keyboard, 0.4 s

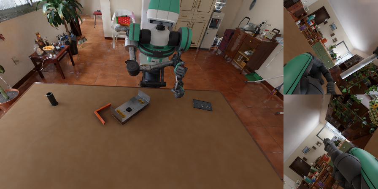R 325 409 666, 59 -9 -80, -81 -13 -58, 0, tips 67 94 80, 22 37 69, 5 32 58, -11 30 55, -28 36 68. L 279 612 709, -81 -21 -54, -56 7 82, 0, tips 17 -40 106, 19 -52 108, 7 -43 70, -10 -41 63, -21 -40 57. Base. Camera 1515, 5 68 74, 100 -7 0

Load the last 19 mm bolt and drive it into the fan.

R> f2 s1
